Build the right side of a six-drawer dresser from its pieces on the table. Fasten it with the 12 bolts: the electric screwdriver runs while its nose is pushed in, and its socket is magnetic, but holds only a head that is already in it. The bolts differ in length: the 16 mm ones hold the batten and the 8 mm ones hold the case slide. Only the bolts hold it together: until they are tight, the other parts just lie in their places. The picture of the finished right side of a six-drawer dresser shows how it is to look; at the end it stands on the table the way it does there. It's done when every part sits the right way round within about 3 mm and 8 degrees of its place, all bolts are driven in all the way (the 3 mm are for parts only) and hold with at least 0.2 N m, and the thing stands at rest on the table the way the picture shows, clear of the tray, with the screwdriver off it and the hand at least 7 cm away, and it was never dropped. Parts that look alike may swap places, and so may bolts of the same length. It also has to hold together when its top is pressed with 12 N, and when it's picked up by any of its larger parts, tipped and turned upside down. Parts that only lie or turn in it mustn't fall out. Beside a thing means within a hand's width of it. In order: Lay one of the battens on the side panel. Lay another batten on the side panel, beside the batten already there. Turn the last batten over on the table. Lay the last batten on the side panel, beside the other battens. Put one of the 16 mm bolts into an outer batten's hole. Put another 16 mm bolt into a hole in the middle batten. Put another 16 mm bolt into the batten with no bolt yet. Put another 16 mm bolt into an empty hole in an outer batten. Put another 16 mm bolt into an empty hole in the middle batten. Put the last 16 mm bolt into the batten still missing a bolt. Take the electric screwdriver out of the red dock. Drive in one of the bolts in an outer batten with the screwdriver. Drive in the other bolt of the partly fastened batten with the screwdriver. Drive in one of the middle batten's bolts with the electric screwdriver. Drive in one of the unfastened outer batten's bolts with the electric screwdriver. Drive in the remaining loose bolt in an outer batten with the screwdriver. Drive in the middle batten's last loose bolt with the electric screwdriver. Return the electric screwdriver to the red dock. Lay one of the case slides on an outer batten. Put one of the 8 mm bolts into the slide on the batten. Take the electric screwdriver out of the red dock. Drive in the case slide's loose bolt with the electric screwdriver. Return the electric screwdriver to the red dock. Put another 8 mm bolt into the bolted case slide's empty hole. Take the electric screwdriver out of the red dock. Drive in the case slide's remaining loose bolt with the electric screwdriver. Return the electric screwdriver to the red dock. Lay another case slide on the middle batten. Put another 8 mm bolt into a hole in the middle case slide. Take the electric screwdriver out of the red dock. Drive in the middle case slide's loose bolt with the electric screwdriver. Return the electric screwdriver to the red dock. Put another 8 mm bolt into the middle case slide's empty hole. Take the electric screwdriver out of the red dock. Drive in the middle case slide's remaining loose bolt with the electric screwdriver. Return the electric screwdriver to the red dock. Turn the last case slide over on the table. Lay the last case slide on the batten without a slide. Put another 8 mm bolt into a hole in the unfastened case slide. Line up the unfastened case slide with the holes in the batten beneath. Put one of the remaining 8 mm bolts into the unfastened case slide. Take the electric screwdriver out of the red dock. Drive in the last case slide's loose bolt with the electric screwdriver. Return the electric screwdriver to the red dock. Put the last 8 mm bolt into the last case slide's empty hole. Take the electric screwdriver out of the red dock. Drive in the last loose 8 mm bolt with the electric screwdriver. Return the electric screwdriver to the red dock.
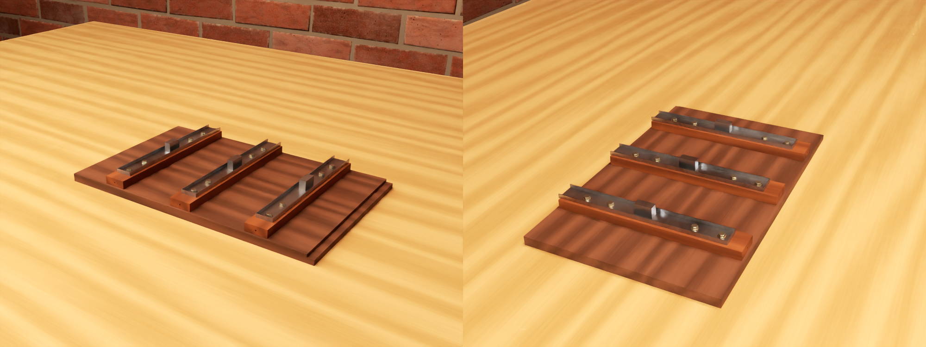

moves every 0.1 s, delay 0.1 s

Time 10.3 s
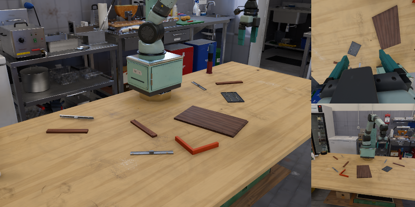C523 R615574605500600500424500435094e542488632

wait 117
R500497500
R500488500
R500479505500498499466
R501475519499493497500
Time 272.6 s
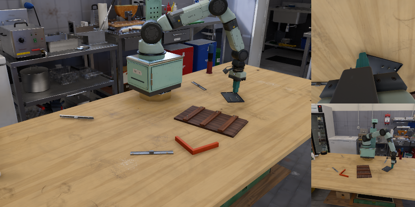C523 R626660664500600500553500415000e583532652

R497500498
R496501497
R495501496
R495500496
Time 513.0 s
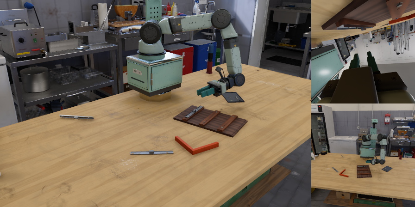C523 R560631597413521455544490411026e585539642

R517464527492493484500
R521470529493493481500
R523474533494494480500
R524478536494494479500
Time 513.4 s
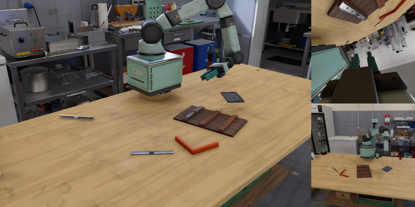C523 R567617607424534444548472417027e579523652

R525484538495495478500
R526488539497496477500
R525490539499496478500
R524491541501497479500
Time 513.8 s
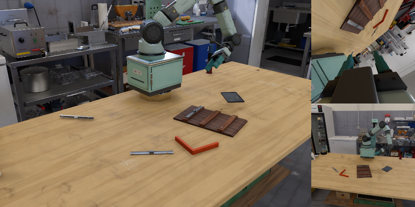C523 R579609626446555436539449424062e565506666

R523491543502498479500
R523493546503499480500
R523495546505500481500
R524496547506500482500
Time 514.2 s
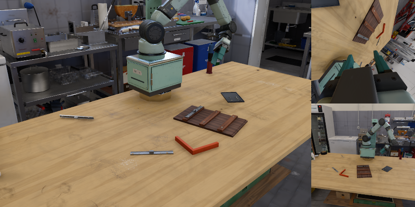C523 R589605645468570437524442423062e557500673

R523496548507501484500
R522496551508501485500
R519495549509502487500
R517496551510502489500
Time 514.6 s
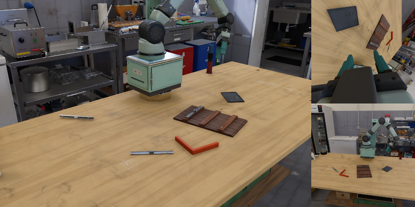C523 R599603667485583445510446416062e552498677

R516497553509502490500
R515499556509502491500
R513499555510503492500
R510499553510503493500
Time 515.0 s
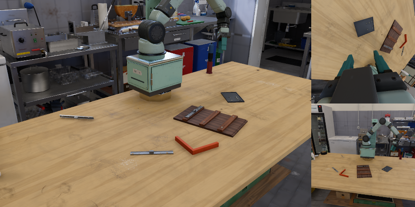C523 R606602690496591458499458409062e552500683

R507500554510503494500
R505500554510503496500
R504500554510503497500
R503499553510504497500
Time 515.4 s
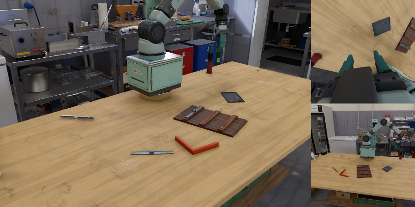C523 R609602714502596472492472404062e552504689

R502500553509504498500
R500500556509503498500
R496500555509503499500
R493500557509503500500
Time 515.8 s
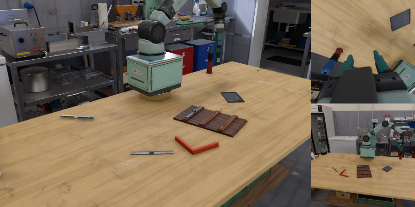C523 R609602737503599485486485402062e553510696

R494501555508503501500
R495502549507503501500
R494504543506502501500
R494506533505502501500
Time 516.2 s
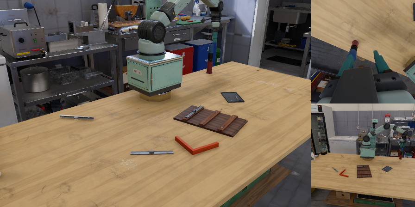C523 R606602760502600496481496402062e554520705

R497508519503501501500
R498507510
R499504503501500500500
hold
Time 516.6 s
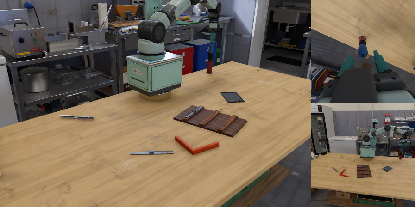C523 R605605768500600499480499402062e555524707

hold
hold
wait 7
R500501500
R499509500
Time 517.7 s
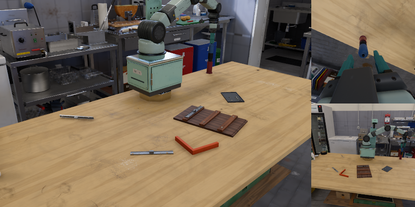C523 R605605768501600500480500402062e555523707

R499519500
R499527500
R499531500500500501488
R499528500
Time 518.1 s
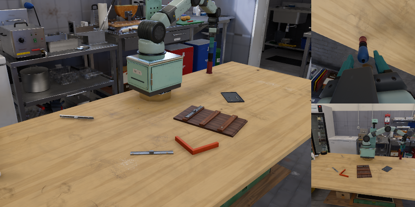C523 R604616768500600500480500402062e556527709

R499524499
R499518500
R500513500
R500506500
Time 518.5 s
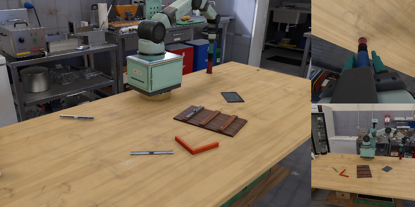C523 R604624768500600500480500402050e557531710

hold
R500500500
R500500500500500500460
R500500500500500500460
R500500500500500500460
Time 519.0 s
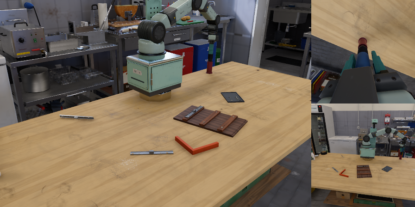C523 R604625768500600500480500402050e558532710

R500500500500500500460
R500500499500500500464
hold
hold
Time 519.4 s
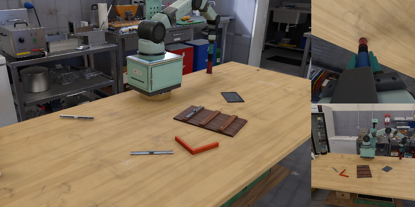C523 R604624768500600501480501402036e558531710

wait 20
R500492499
R500481500
R501465500
R502453500
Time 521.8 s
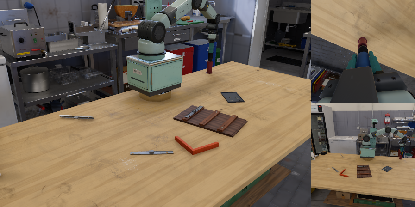C523 R604619768500600500480500402036e556528709

R504449495
R504451489
R506460474
R507474458
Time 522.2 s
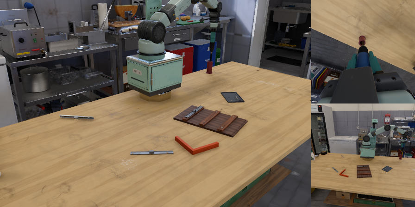C523 R605598764500600500480500402036e554517702

R507485451
R507488448
R505491449500501500500
R503493447
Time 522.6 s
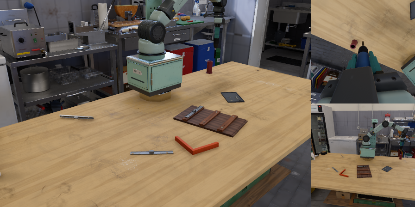C523 R609592743500600500480500402036e552504688

R502495446
R503496446
R501498447
R498500447
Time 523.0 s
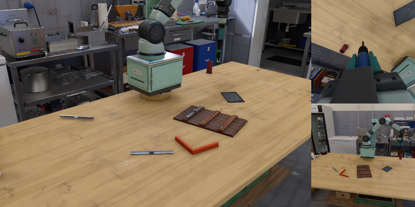C523 R610591720500600501479501402036e549495675

R495499447
R493497447
R491497448
R489498446
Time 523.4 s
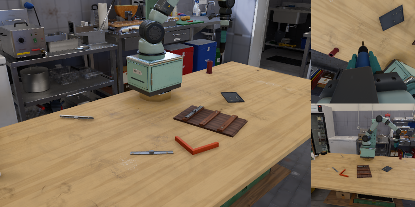C523 R607591696500600501479501402036e544488664

R488499449
R487499448499501500500
R485499449
R484498448
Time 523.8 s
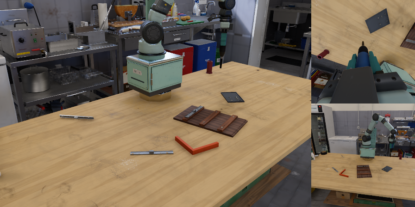C523 R602591673500600500479500402036e537484655

R482498448
R480499450
R479500450
R476501449
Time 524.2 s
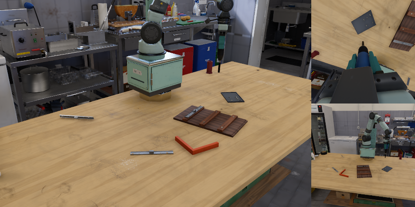C523 R594591651500600500479500402036e529480648

R475501454500501500500
R474501454
R474501454
R474501453
